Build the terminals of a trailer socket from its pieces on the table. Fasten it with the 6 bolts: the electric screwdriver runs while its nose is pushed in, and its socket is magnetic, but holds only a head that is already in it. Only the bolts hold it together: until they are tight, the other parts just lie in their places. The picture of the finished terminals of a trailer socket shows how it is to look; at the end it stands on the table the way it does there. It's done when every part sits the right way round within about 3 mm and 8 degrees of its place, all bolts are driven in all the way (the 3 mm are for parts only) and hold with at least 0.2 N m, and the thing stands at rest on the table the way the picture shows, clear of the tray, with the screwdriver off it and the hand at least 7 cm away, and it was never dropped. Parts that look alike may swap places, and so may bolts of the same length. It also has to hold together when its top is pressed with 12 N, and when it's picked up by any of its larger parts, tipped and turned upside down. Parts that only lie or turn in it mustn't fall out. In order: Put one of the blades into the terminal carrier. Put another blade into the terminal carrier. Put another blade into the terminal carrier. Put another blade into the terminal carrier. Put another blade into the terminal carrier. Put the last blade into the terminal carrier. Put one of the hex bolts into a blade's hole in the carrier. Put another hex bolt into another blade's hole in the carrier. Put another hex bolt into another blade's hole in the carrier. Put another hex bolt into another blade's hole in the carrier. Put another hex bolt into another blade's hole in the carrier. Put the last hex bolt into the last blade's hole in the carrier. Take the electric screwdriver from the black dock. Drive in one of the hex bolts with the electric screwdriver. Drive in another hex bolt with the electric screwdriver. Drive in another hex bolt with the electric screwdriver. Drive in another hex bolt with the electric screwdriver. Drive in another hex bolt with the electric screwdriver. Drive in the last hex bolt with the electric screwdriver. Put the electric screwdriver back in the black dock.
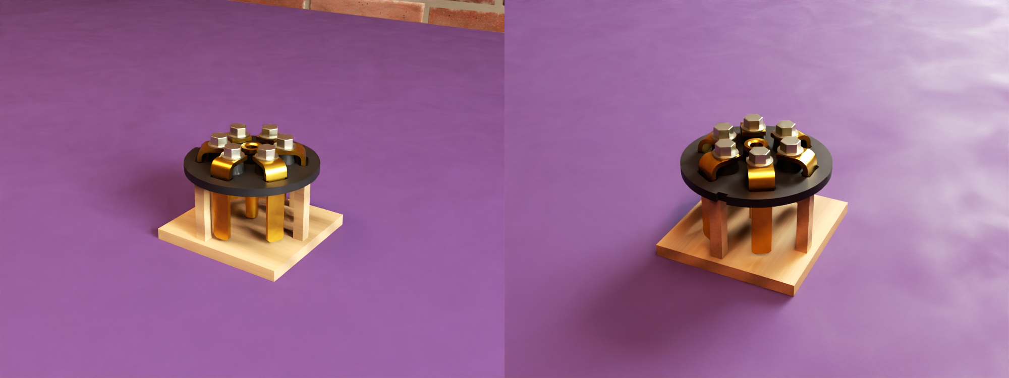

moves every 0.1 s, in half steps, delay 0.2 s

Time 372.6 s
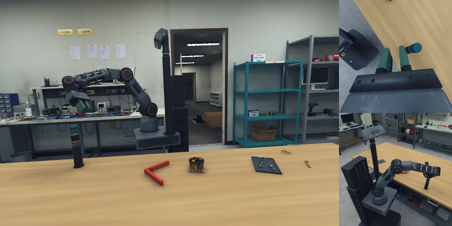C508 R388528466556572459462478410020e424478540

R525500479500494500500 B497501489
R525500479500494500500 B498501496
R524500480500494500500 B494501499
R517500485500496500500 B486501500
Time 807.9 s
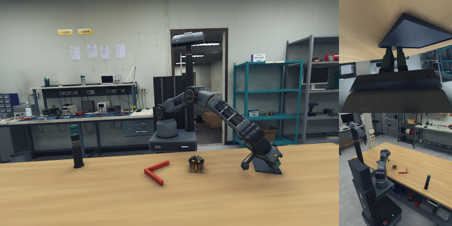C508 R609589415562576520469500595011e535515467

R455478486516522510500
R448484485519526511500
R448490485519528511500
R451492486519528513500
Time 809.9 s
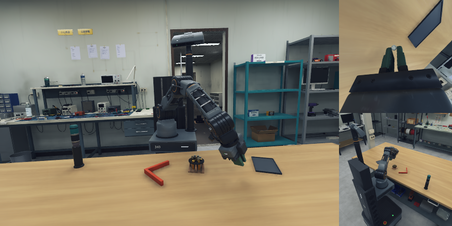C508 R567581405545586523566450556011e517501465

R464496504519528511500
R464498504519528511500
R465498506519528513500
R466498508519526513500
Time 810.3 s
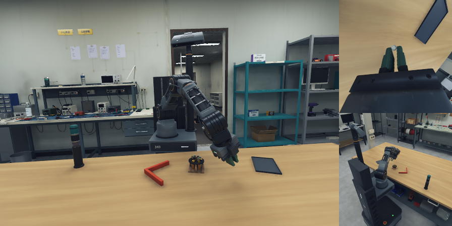C508 R559580405543587526580451533011e514500465

R464496508519528513500
R464496508519528513500
R464498508519528511500
R464498508519528511500
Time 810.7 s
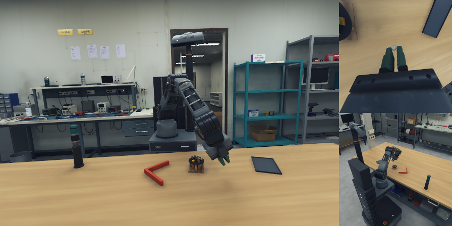C508 R551579407540587530589456508011e511498465

R462496509519528513500
R462496509519528513500
R460496510519528513500
R460496508519528513500
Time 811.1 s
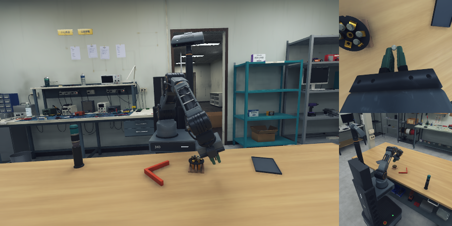C508 R543579408539586534592465483011e508497465

R458496509519526511500
R456498510519526511500
R452498512519528513500
R451496513519528513500
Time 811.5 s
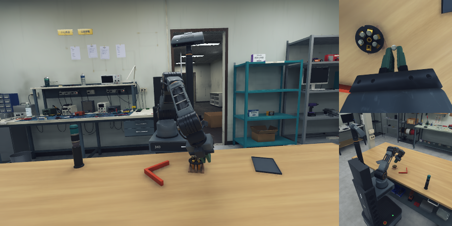C508 R534578410539584538589477460011e504496465

R453498514519526511500
R457500512515522508500
R464506513512518507500
R472512516510514506500
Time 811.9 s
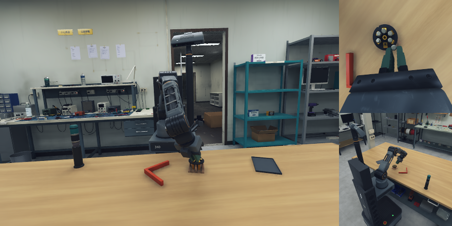C508 R524577413539582542580492441011e499494465

R485516514506508504500
R496516511
R503512507
R504506505
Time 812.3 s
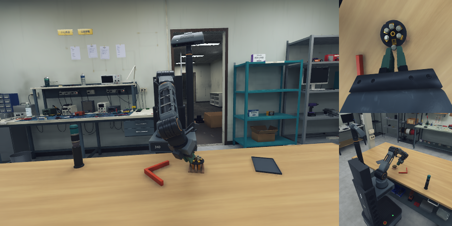C508 R519580416540581543575498434011e496494466

hold
R500502500
hold
R500500500
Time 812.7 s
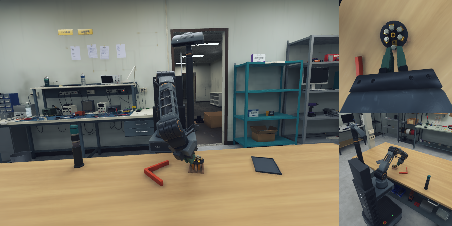C508 R520581417540581543575499434011e496494466

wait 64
R501500502
R504500503
R504502505
R505502506498500501500
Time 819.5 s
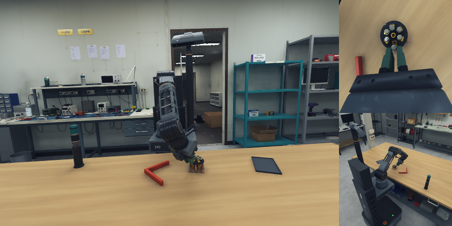C508 R520581417540581543575499434011e496494466

R505502506
R505502506498500501500
R504502505
R504500505498500501500
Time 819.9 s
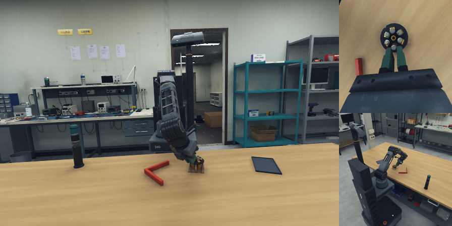C508 R521582418540581543575498434011e497493466

hold
R501500502
hold
hold
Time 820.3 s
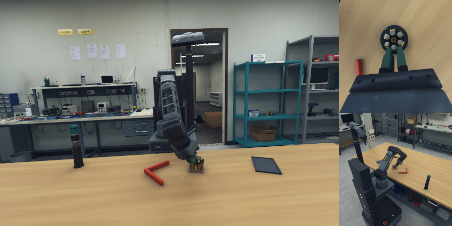C508 R522582419539582542575498434011e497492467

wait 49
R500502500500502500500
hold
R500502500
R500502500
R500502500
R500502500
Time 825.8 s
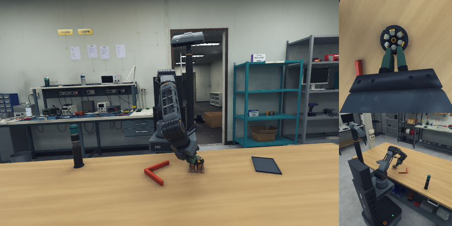C508 R522583419539582541574498433011e497492467

R500502500
R500504500
R501504502
R501504502
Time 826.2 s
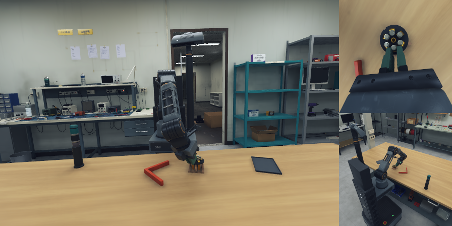C508 R522583419539582541574498433011e497493467

R500504500
hold
R500502500
hold
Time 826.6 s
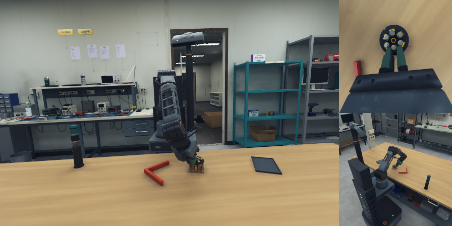C508 R522584419539582541574498433011e497493467

hold
hold
hold
hold
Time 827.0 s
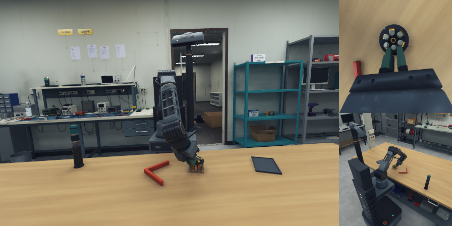C508 R522584419539582541574498433011e497493467

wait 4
R500500500500500500504
hold
hold
hold
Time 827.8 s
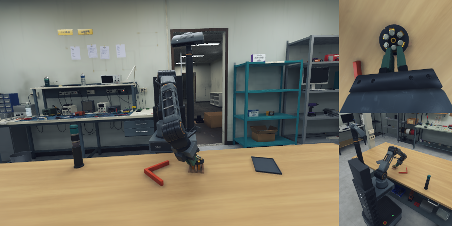C508 R522584419539582541574498433011e497493467

hold
hold
hold
hold
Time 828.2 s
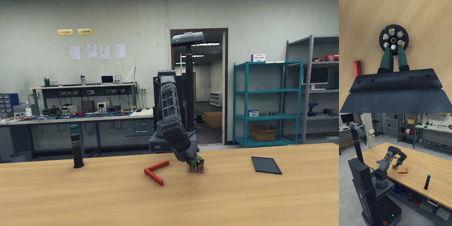C508 R522584419539582541574498433015e497493467

hold
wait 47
R495492494
R486480489
R469472491497496499500
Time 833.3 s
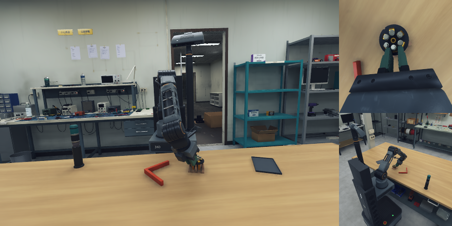C508 R522584419539582541574498433015e497493467

R450466497496490500540
R427464506494484501540
R411466514491478500540
R401468521488474499540
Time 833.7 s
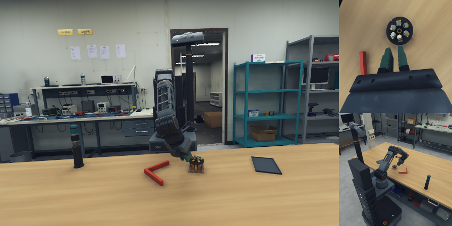C508 R514578418538583541578496437016e495491468

R400470523488470499540
R400470523488468499533
R403472524487466502500
R407472523487466502500
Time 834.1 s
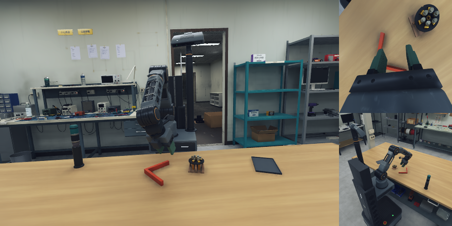C508 R493571421530586540588490454052e487486473

R410474521487466500500
R410474521487466500500
R412474520487466500500
R416474518485466501500
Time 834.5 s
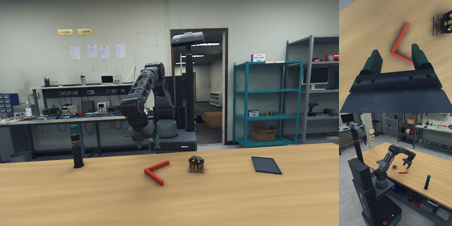C508 R472565426521590537597486478072e482481480

R417476517485464501500
R417476517487464500500
R419478517487466500500
R419476517487466500500
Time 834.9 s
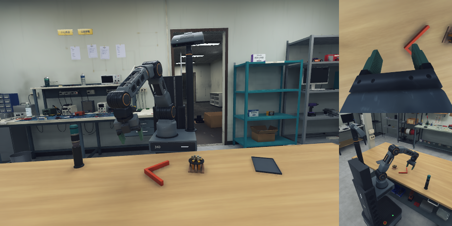C508 R454560430513594531599485506072e477478486

R419474517487466500500
R417474517485468501500
R416474518485468501500
R414474519487466500500
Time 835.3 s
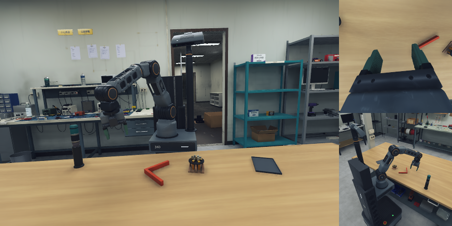C508 R436554433507597524594486532072e473477490

R411474518487466500500
R408472520487466500500
R406470521487468500500
R403470520487470500500
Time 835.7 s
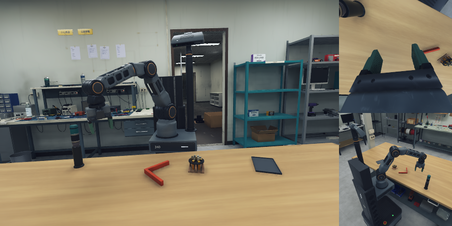C508 R417548437503599513583490555072e468476494

R403472520487472502500
R412474520490476503500
R424478517492480502500
R438486514496486500500
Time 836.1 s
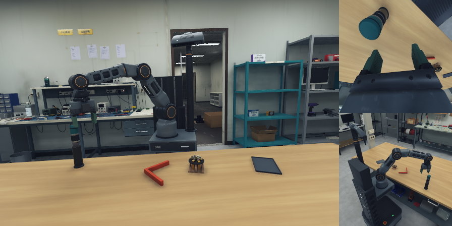C508 R396542441501600504568497573072e460479495

R450494511496490500500
R468502507
R482508504498498501500
R492510502
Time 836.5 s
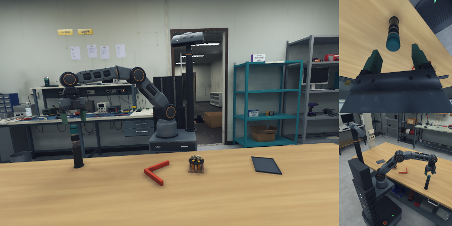C508 R384539444501600500561500579072e452484495

R496508500
hold
hold
hold
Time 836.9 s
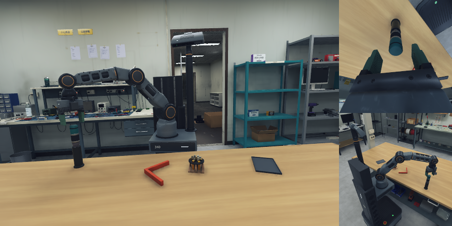C508 R382541444501600500560500580072e450486495

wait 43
R502502499500500500480
R504512498
R504524498
R504536498
R502544499
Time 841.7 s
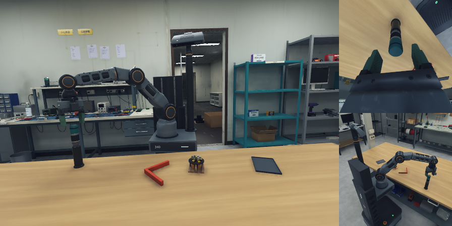C508 R382543444500600500560500580072e450486495

R500550500
R500546500
R500538500
R500526500
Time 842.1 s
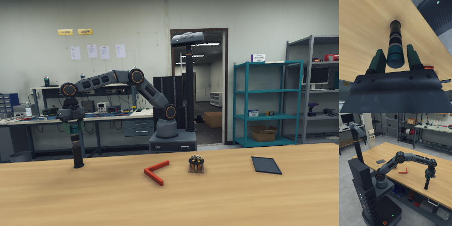C508 R383553443501600500560500580052e449486494

R500516500
R500510500
hold
R500504500500500500460
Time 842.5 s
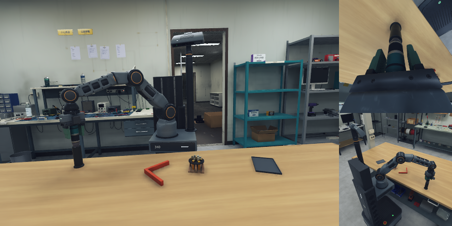C508 R383558443500600500560500580052e448488493

R500502500500500500460
R500500500500500500460
R500498500500500500460
R500500500500500500460
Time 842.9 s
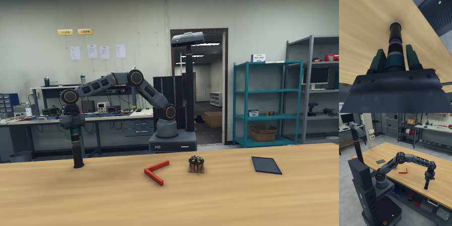C508 R383559443500600500560500580044e448488493

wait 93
R500498500
R500488500
R500474500
R500452500
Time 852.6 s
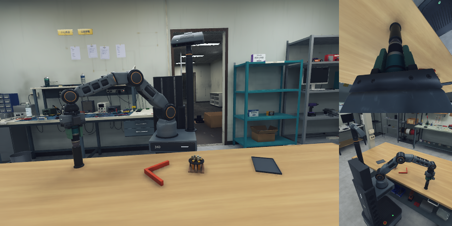C508 R383558444501600500560500580036e448488493

R500434500
R500414500
R502400499
R510396497
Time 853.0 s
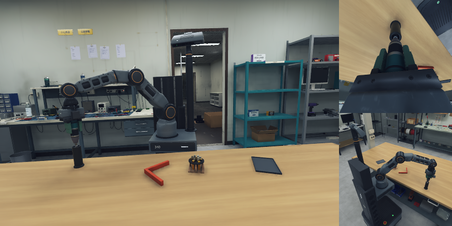C508 R383550444501600500560500580036e450486494

R524404495500498500500
R555434489
R585468483500496500500
R603492479500494500500
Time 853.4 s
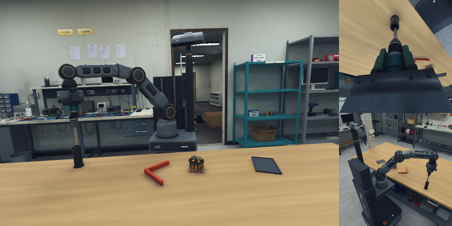C508 R385529443500600500560500580036e452484495

R605502478500494500500
R606508480502494499500
R606508480502492499500
R605506478499492498500
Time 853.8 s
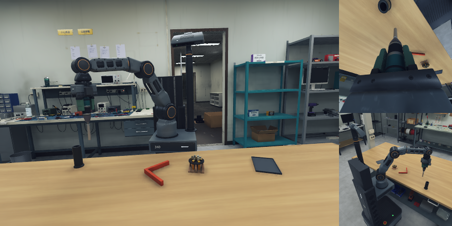C508 R405525439500600500557500582036e466475500

R605506478499492498500
R604506481500492500500
R606508480500492500500
R603508479499492498500
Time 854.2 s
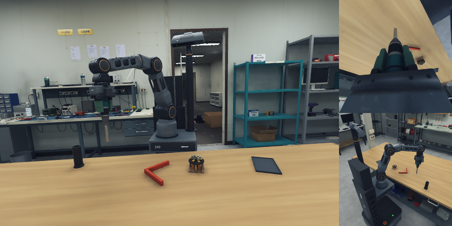C508 R428527435500600500552500585036e477470504

R603508479499492498500
R605506478500492500500
R605506478500492500500
R603508479499492498500
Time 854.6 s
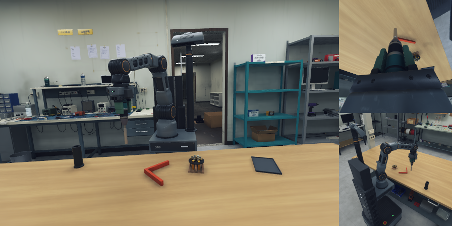C508 R451529431500600500547500588036e485467508

R603508479499492498500
R605508478502492499500
R605506478502492499500
R603506479499492498500
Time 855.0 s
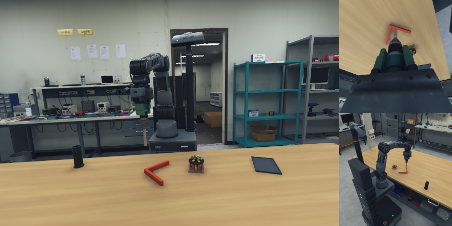C508 R474531427500600500542500591036e489467510

R605506478499494498500
R604508477499494498500
R604510477500494500500
R594510479500494500500
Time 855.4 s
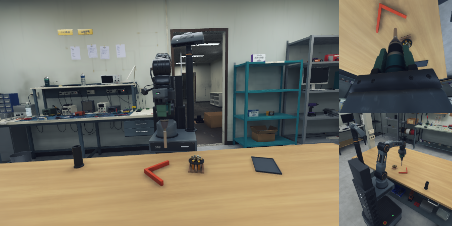C508 R496533423500600501537499593036e493467507

R584516482499496498500
R562522486499498498500
R542526491499498498500
R522526496
